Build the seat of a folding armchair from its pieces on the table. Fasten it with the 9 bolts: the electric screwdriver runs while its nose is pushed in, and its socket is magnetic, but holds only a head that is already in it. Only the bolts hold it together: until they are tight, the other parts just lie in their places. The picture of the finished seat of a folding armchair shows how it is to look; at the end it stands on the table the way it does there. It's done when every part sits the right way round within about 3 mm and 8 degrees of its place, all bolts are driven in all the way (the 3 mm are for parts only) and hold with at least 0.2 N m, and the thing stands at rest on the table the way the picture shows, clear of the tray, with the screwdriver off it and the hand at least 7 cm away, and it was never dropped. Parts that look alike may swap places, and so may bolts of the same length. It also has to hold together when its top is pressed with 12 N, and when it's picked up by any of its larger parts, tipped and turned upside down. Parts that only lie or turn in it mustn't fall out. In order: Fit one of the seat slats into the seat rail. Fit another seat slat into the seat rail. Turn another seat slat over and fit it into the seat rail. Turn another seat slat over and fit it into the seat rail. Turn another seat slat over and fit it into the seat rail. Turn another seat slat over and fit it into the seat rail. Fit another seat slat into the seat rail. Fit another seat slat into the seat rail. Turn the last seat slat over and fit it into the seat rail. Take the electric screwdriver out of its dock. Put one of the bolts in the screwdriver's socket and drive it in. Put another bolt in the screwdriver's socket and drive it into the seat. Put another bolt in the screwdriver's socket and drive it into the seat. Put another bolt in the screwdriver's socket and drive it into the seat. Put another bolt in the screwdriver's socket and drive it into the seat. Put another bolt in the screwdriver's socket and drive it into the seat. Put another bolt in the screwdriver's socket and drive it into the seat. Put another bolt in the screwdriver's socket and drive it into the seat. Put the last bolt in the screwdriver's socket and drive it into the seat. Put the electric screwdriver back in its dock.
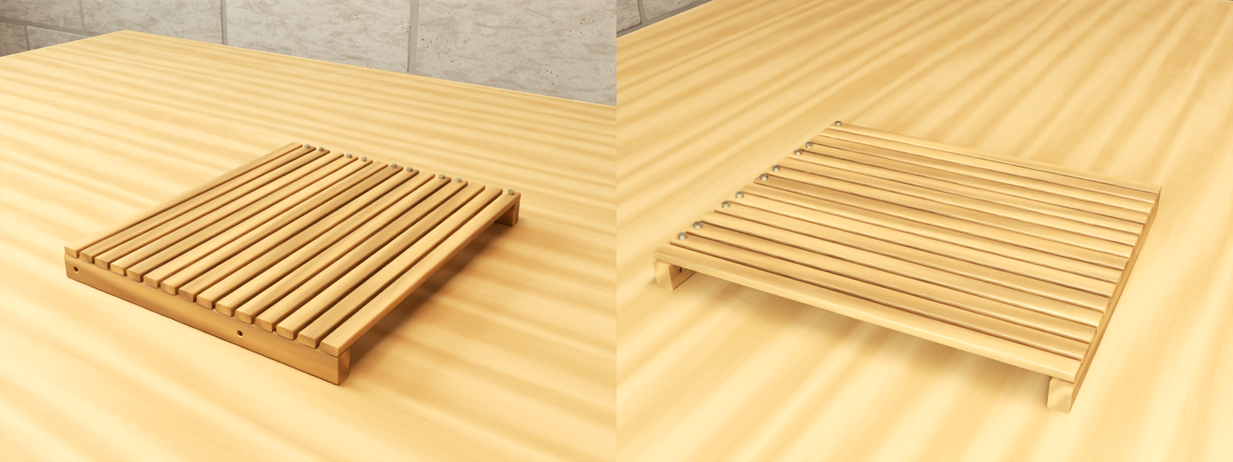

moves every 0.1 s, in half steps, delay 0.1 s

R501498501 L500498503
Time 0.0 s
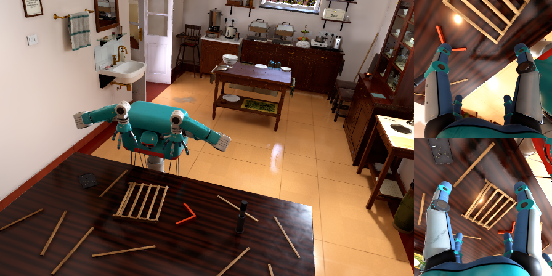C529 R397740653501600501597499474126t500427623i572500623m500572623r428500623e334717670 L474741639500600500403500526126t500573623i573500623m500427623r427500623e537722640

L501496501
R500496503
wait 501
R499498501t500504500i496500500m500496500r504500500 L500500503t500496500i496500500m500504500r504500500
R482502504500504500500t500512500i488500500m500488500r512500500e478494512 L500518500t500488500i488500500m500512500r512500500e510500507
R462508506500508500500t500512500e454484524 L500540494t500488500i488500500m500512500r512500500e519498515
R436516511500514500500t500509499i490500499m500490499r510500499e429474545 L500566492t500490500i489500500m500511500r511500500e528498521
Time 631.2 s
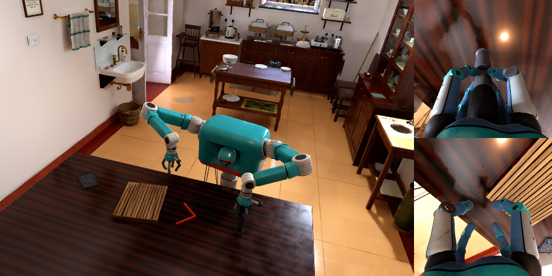C529 R466784653501600500401501517050t500469623i532500623m500532623r469500623e424715710 L571793574499600499524499403023t500519622i518500622m500482622r482500622e639716585

Lt500478487
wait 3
Le503524494
hold
hold
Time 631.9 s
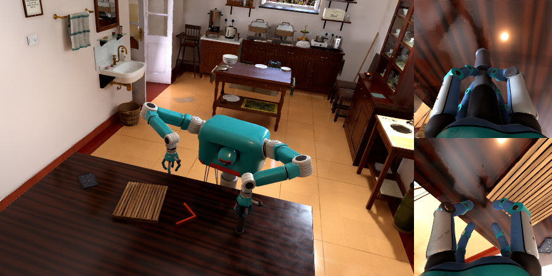C529 R466784653501600500401501517050t500469623i532500623m500532623r469500623e424715710 L571793574499600499524499403023t500519622i518500622m500482622r482500622e640717585

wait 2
L503514500
L503496500
L503474500
L501442499
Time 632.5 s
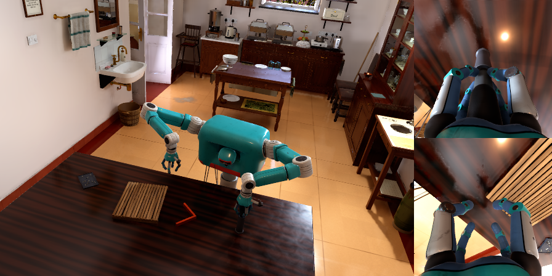C529 R466784653501600500401501517050t500469623i532500623m500532623r469500623e424715710 L571793574500600500524500403023t500519622i518500622m500482622r482500622e640718585

L500418500
L499414501
L499418501
L500420500
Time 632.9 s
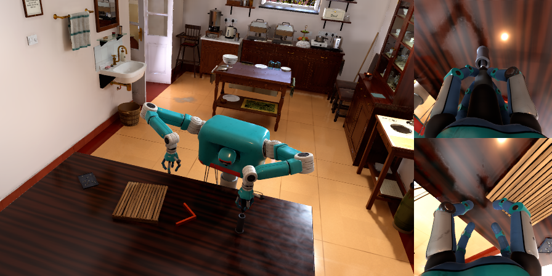C529 R466784653501600500401501517050t500469623i532500623m500532623r469500623e424715710 L571779574500600500524500403023t500519622i518500622m500482622r482500622e642712587

L500420503
L497428511e498468513
L491440522
L482464548
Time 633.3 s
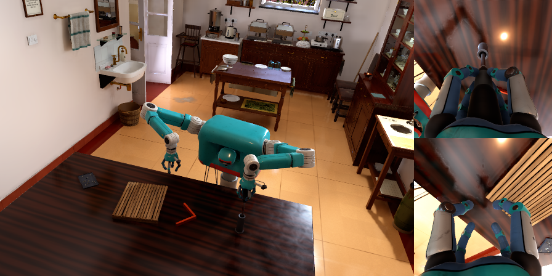C529 R466784653501600500401501517050t500469623i532500623m500532623r469500623e424715710 L571763575500600500524500403023t500519622i518500622m500482622r482500622e642706590

L474484566
L478494562501500499500
L485496545
L492498524
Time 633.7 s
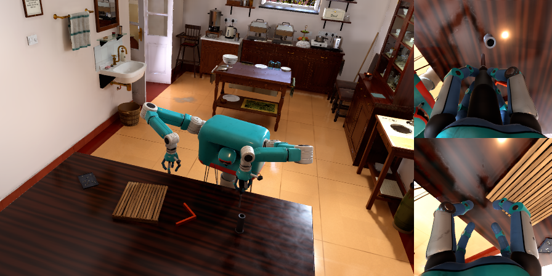C529 R466784653501600500401501517050t500469623i532500623m500532623r469500623e424715710 L566758586501600500524500403023t500519622i518500622m500482622r482500622e639702590

hold
hold
hold
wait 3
L499494501 B500500497
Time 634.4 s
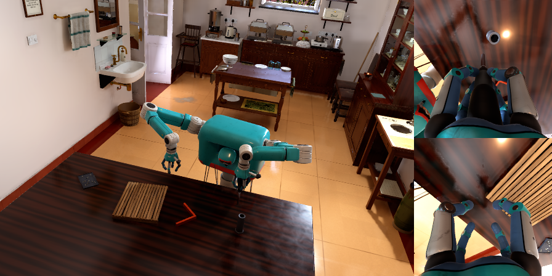C529 R466784653501600500401501517050t500469623i532500623m500532623r469500623e424715710 L565759589501600501524500403023t500519622i518500622m500483622r482500622e638702590

R498496507500502500500 L496494501500502500500 B499500491
R495498515500504500500 L486496502500504500500 B498500483
R492498524500506500500 L479496506500506500500m499530479 B498500475
R489498527500506500500 L474494505500506500500m499530479 B498499468
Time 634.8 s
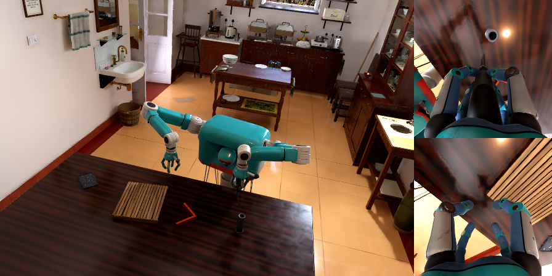C529 R465784656501600500402501520050t500469623i532500623m500532623r469500623e425715715 L562759589501600501520501402023t500519622i518500622m500483622r482500622e634702589

R489498527500506500500 L473496503500506500500m499530479 B497498461
R488498525500506500500 L473498506499506501500m499530479 B496497455
R491496525500506500500 L473496509499506501500m499530479 B495496449
R492496527500506500500 L474494511500506500500m499530479 B495494443
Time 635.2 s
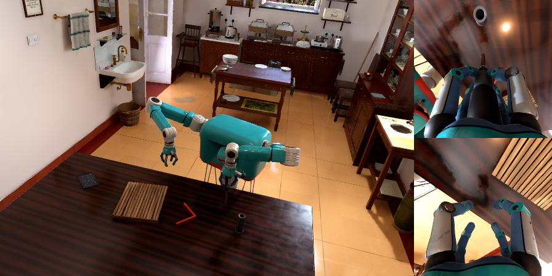C529 R461784671501600500406501533050t500469623i532500623m500532623r469500623e429715737 L548759591501600501507501400023t500519622i518500622m500483622r482500622e618702582

R491498528500506500500 L474494511500506500500m499530479 B495492435
R491498531500506500500 L471496513500506500500m499530479 B494491429
R495496530500506500500 L474496516499506501500m499530479 B494489423
R495496530500506500500 L475494518499506501500m499530479 B494486416
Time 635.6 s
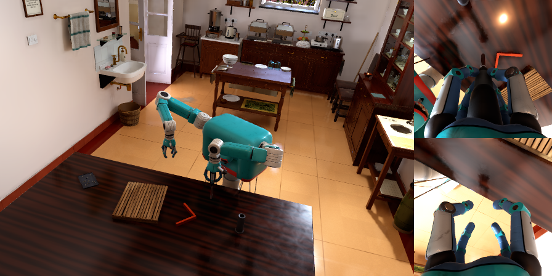C529 R459784698501600500416501554050t500469623i532500623m500532623r469500623e443715767 L525759600501600501484501401023t500519622i518500622m500483622r482500622e594702577

R495498530500506500500 L474496519500506500500m499530479 B495485411
R498498530500506500500 L478496518500506500500m499530479 B495483406
R499496525 L482496519m499530479 B496480406
R498496516 L490494512m499530479r532500477 B495478408
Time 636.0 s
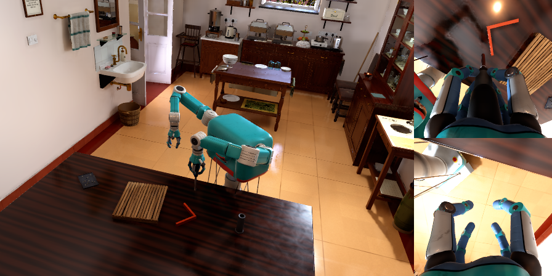C529 R465784730501600499434501575050t500469623i532500623m500532623r469500623e469715801 L502759618501600500458500409023t500519622i518500622m500483622r482500622e563702578

R497498511 L495496510i469500479m499530479 B495475410
R497498506 L501496507m499530479 B495473410
R498496510 L500496511m499530479e495492510 B495470410
R494498508 L498496510m499530479 B495467418
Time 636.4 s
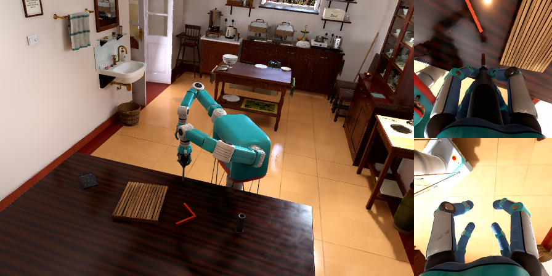C529 R477784754500600499452501588050t500469623i532500623m500532623r469500623e503716824 L487759636500600500438500421023t500519622i518500622m500483622r482500622e532702585

R494498503500498500500 L504494502500498500500m499530479 B494465419
R493498501 L506494500500496500500m499530479 B494462424
R489496503500496500500 L504496499500496500500m499530479 B494459427
R491496505 L506496503500498500500m499530479 B494457428
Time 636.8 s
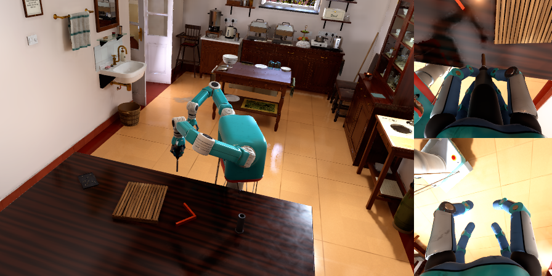C529 R494784777500600499476501597050t500469623i532500623m500532623r469500623e535716836 L475759661500600500421500439023t500519622i518500622m500483622r482500622e508701597

R491498503500496500500 L507496499500496500500m499530479 B494454440
R483498494500494500500 L507496487500494500500m499530479 B494451451
R480496491501492501500 L508496482500492500500m499530479 B494450452
R487496498 Lm499530479 B494448453
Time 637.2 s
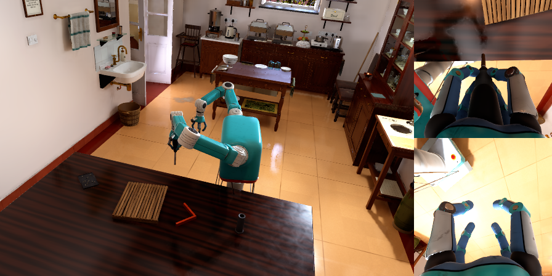C529 R507784790500600499490501600050t500469623i532500623m500532623r469500623e560716839 L471759677501600499412500452023t500519622i518500622m500483622r482500622e491701609

R489498503500496500500 L506494497500496500500m498530479 B494446465
R480496494500494500500 L505496485500494500500m498530479 B494444475
R482494490500494500500 L506496478500494500500m498530479 B494443473
R493496496500496500500 L510494490500496500500m498530479 B494442477
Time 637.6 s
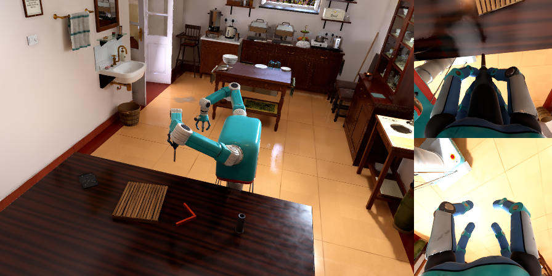C529 R515784796500600499499501600050t500469623i532500623m500532623r469500623e572716838 L469759687501600499409500459023t500519622i518500622m500483622r482500622e481700616

R490498498500496500500 L507494493500496500500m498530479 B495441487
R486496491500494500500 L503494483500494500500m498530479 B497441489
R489496491 L505496485m498530479 B504440492
R485500495499496501500 L505496487500496500500m498530479 B515439508
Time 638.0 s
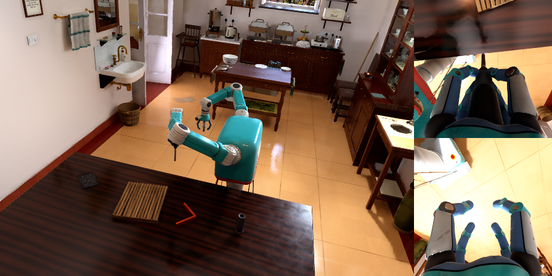C529 R518784797500600499501501600050t500469623i532500623m500532623r469500623e577716837 L470759689501600500408500461023t500519622i518500622m500483622r482500622e477700618

R465500489500492500500 L495498474500492500500m498530479 B525440521
R462496481501490499500 L494498464500490500500m498530479 B535441522
R478496485500492500500 L504496475500492500500m498530479 B544441523
R489500494 L502496490i469501479m498530479 B552442523
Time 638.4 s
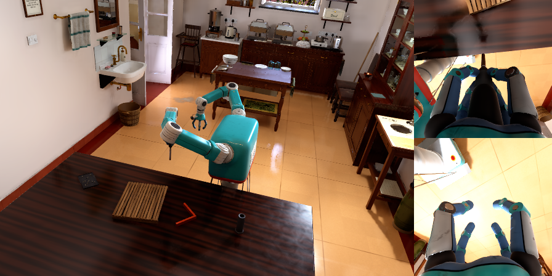C529 R505784799500600499498501600050t500469623i532500623m500532623r469500623e564716840 L460759690500600500409500459023t500519622i518500622m500483622r482500622e466700618

R494498497 L500496494i469501479m498530479r532501477 B560444523
R496496496 L497496494i469501479m498530479r532501477 B565445523
R496498496 L499496496i469501479m498530480r532501477 B568446524
R500496494 L502494496i469501479m498530480r532501477 B570447524
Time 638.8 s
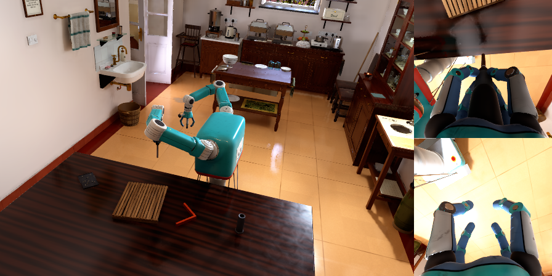C529 R480784805500600499497501600050t500469623i532500623m500532623r469500623e538716847 L437759695500600499410500457023t500519622i518500622m500483622r482500622e444700624

R499496496 L499496493i469501479m498530479r532501477 B570448524
R500496494 L500496492i469501479m498530479r532501477 B568450524
R499496493 L502494493i469501479m498530479r532501477 B564451524
R502496493 L503492494i469501479m498530479r532501477 B558452525
